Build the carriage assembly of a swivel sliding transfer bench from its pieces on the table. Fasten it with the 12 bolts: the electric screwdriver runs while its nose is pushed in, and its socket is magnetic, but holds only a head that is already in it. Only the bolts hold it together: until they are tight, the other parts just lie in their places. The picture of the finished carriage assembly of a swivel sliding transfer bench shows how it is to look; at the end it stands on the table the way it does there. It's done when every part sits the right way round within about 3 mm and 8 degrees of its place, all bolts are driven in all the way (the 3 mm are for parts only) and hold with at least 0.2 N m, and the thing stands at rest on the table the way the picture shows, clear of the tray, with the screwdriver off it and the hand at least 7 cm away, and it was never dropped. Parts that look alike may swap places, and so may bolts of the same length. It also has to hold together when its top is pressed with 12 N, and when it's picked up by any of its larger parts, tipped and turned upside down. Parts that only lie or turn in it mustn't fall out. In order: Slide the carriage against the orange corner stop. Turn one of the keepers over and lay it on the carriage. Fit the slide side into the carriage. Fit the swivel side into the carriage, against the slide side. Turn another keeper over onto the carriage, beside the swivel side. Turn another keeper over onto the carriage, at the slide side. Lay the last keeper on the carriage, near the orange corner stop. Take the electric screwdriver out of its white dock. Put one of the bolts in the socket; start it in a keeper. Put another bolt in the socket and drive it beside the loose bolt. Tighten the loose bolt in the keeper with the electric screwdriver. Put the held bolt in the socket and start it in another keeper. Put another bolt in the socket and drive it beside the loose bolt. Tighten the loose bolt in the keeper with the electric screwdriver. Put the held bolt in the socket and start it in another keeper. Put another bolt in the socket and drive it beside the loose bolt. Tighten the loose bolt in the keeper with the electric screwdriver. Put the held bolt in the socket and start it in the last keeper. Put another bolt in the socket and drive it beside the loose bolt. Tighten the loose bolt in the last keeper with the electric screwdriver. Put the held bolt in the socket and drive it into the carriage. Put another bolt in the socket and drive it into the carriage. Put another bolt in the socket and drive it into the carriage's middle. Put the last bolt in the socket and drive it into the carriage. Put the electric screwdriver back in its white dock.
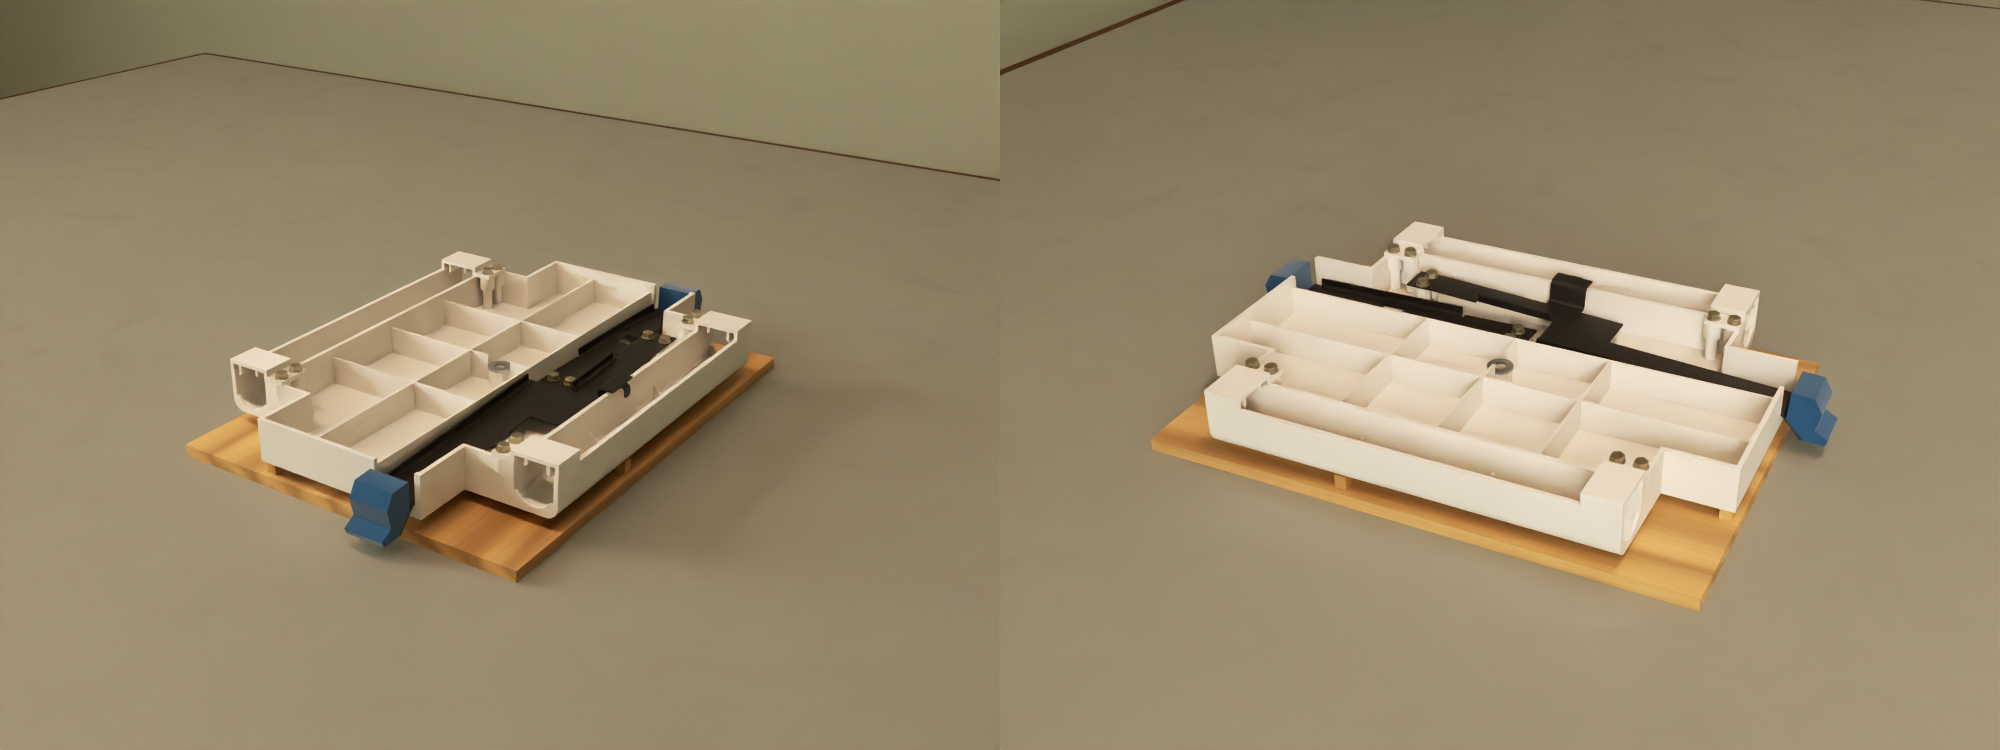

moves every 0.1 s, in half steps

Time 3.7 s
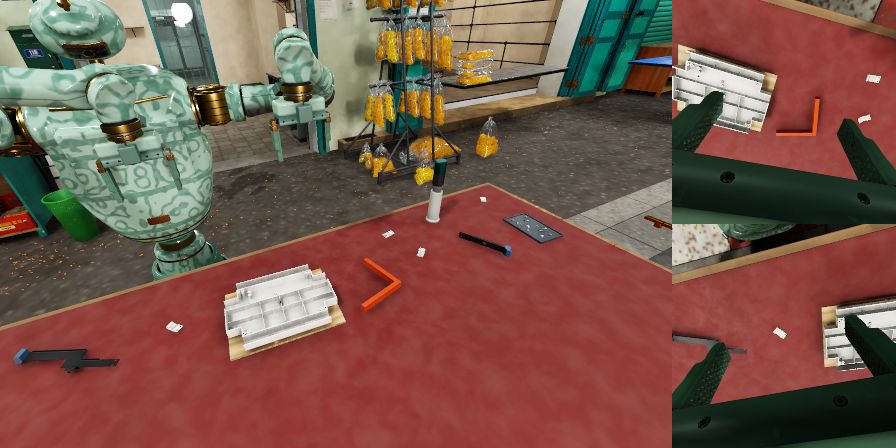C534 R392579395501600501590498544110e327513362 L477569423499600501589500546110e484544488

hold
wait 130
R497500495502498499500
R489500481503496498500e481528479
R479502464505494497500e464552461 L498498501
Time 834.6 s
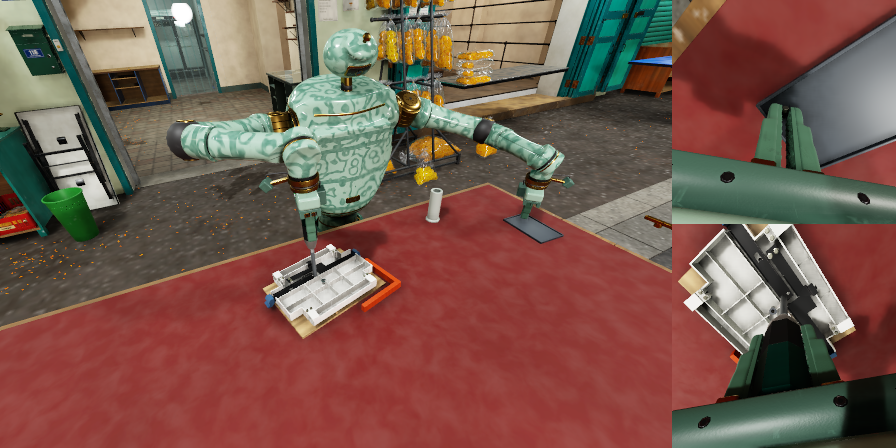C534 R480611397500600502473498596033e409555419 L655650468508599512458514411006e633593531

R499496498
hold
hold
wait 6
R500498500
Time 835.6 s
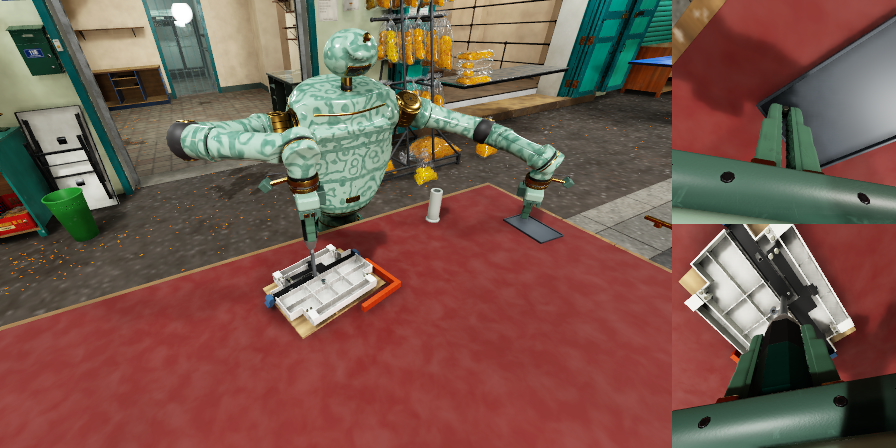C534 R480611397500600502473498596033e410555419 L655650468508599512458514411006e633593531

R498500501
hold
R498500501498500501500
hold
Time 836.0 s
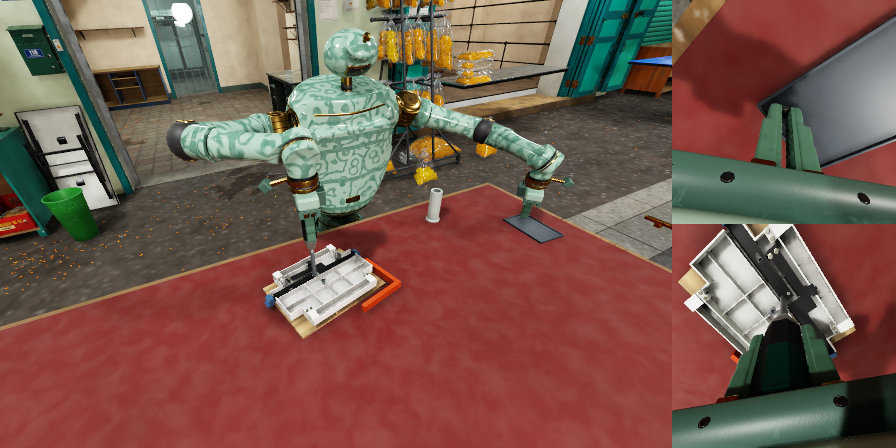C534 R480611397500600502473498596033e409555419 L655650468508599512458514411006e633593531

hold
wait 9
L500496500
L501492497
L501492490
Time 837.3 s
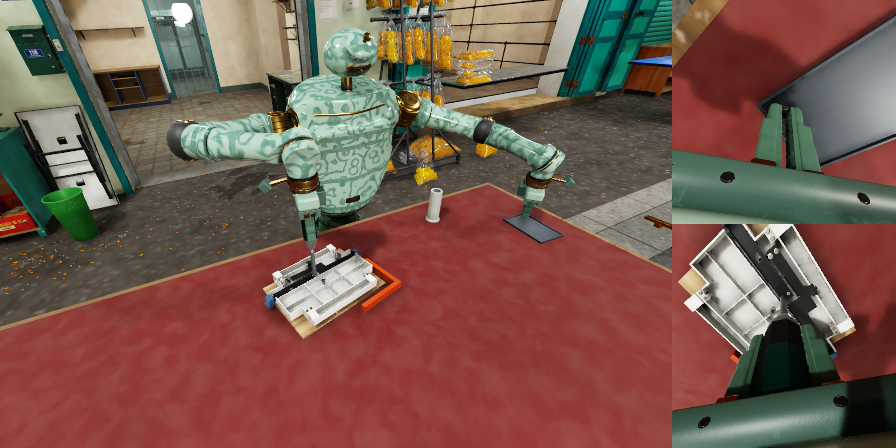C534 R480611397500600502473498596033e409555419 L655649467508599512458514411006e633592531

L499494487
L500498488
L500502493
L500504496
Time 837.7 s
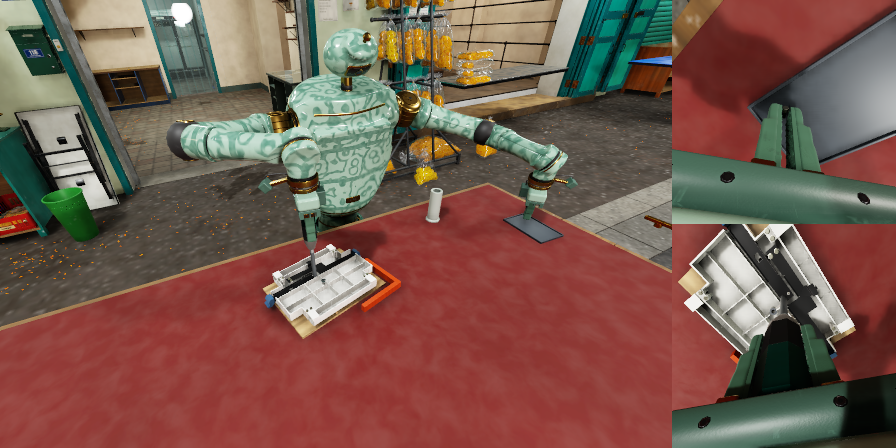C534 R480611397500600502473498596033e409555419 L655649465508599512458514411006e633593528

L499502498499500498514
L498500501499500498505
L499500503500500500500
hold
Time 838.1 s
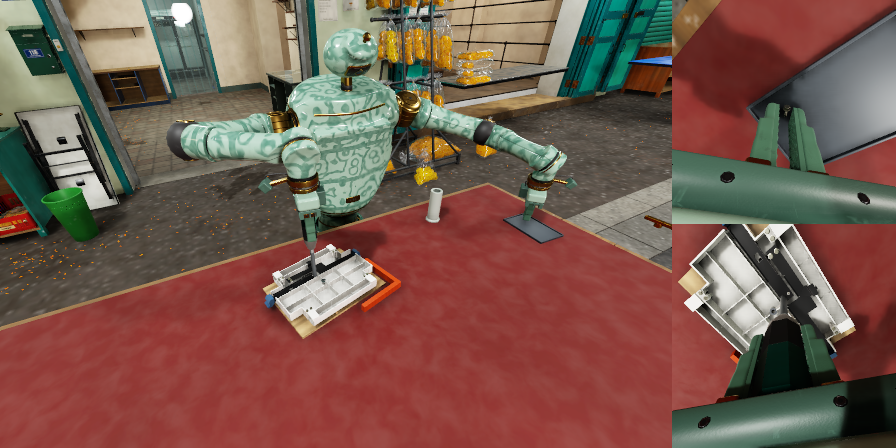C534 R480611397500600502473498596033e409555419 L655649465508599512458514411011e632593528

L498498501
L498494501
L497490502495500503500
L493484504488500507500
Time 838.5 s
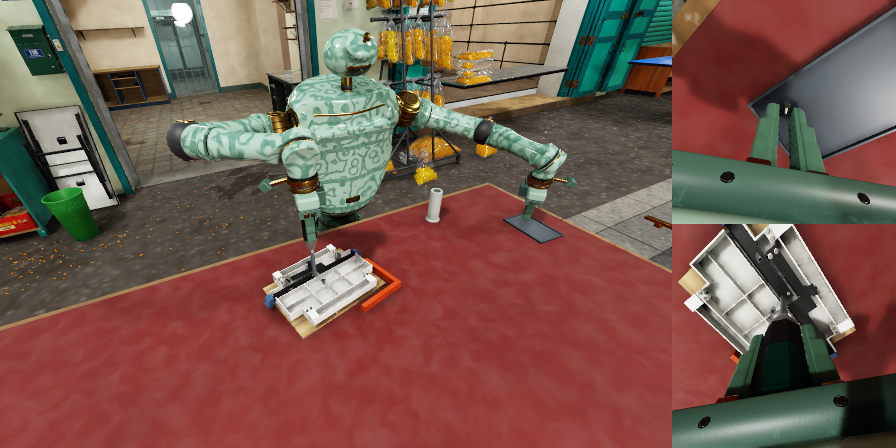C534 R480611397500600502473498596033e409555419 L655648465507599509457511410011e633593529

L493480504485500506500
L493482504485500506500
L495490503488500507500
hold
